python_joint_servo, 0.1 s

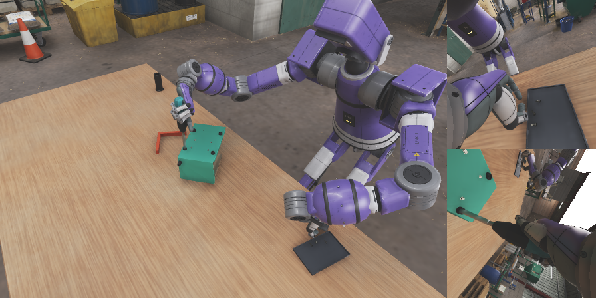R joints 74 43 -6 87 87 -69 -117, 664 -296 274, 93 8 -36, -12 99 -9, 0, tips 64 96 78, 21 33 79, 5 30 72, -11 24 54. L joints 111 37 -101 82 110 -99 -121, 438 207 25, -2 17 -98, 98 20 1, 3, tips 17 -34 107, 18 -60 108, 7 -43 74, -10 -40 66. Torso joints 361. Base. Camera 1009 461 845, -46 -61 -65, -79 61 0
right.servo_j([1.294, 0.754, -0.111, 1.516, 1.518, -1.198, -2.033])
right.gripper.move(0.000)
right.move_thumb(0.064, 0.096, 0.078)
right.move_index(0.021, 0.033, 0.079)
right.move_middle(0.005, 0.030, 0.072)
right.move_ring(-0.011, 0.024, 0.054)
left.servo_j([1.930, 0.646, -1.758, 1.424, 1.912, -1.735, -2.107])
left.gripper.move(0.003)
left.move_thumb(0.017, -0.034, 0.107)
left.move_index(0.018, -0.060, 0.108)
left.move_middle(0.007, -0.043, 0.074)
left.move_ring(-0.010, -0.040, 0.066)
torso.move(0.361)
base.move(0.000, 0.000, 0.000)

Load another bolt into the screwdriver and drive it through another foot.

right.servo_j([1.292, 0.752, -0.110, 1.515, 1.518, -1.194, -2.040])
right.move_thumb(0.064, 0.095, 0.080)
right.move_index(0.022, 0.032, 0.073)
right.move_middle(0.005, 0.031, 0.066)
right.move_ring(-0.011, 0.027, 0.051)
left.gripper.move(0.002)
